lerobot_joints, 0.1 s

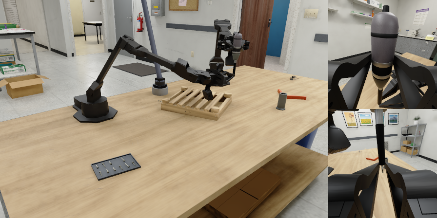R joints 39 34 79 114 37 58, 504 35 211, 30 95 -8, 95 -30 -1, 10. L joints 44 13 89 3 -10 -3, 510 40 341, 73 -69 -2, -69 -73 0, 35. Camera 1199 -960 512, -71 59 -37, 64 77 0
{"right_j1.pos": 39.1, "right_j2.pos": 33.9, "right_j3.pos": 78.9, "right_j4.pos": 114.1, "right_j5.pos": 37.0, "right_j6.pos": 58.1, "right_grip.pos": 15, "left_j1.pos": 43.8, "left_j2.pos": 12.9, "left_j3.pos": 88.8, "left_j4.pos": 2.9, "left_j5.pos": -10.2, "left_j6.pos": -2.8, "left_grip.pos": 53}

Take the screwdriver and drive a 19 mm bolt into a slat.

{"right_j1.pos": 39.0, "right_j2.pos": 33.6, "right_j3.pos": 79.2, "right_j4.pos": 113.6, "right_j5.pos": 37.1, "right_j6.pos": 58.2, "right_grip.pos": 11, "left_j1.pos": 43.9, "left_j2.pos": 12.9, "left_j3.pos": 88.8, "left_j4.pos": 3.1, "left_j5.pos": -10.3, "left_j6.pos": -2.8, "left_grip.pos": 38}
